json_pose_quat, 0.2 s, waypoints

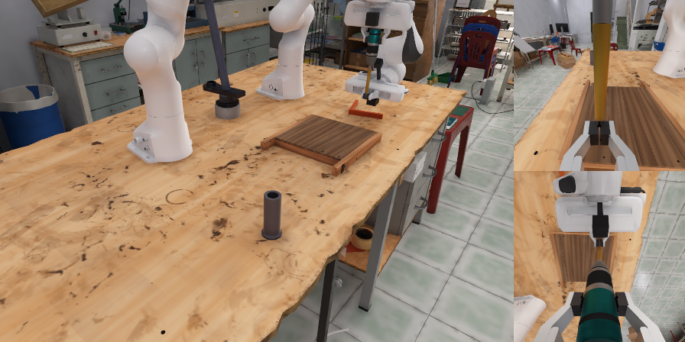R 504 127 329, 1 0 -100, 100 0 1, 35. L 505 135 144, 0 -100 -9, -100 0 1, 2. Camera 935 -1072 560, -51 70 -50, 80 59 0
{"right": {"position": [0.504, 0.127, 0.329], "rotation": [0.003, 0.707, 0.707, 0.001], "gripper": 0.035}, "left": {"position": [0.505, 0.135, 0.144], "rotation": [0.478, 0.524, -0.522, 0.474], "gripper": 0.002}}

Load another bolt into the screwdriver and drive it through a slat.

{"right": {"position": [0.503, 0.126, 0.327], "rotation": [0.003, 0.707, 0.707, -0.002], "gripper": 0.000}, "left": {"position": [0.505, 0.137, 0.145], "rotation": [0.478, 0.523, -0.521, 0.475], "gripper": 0.003}}
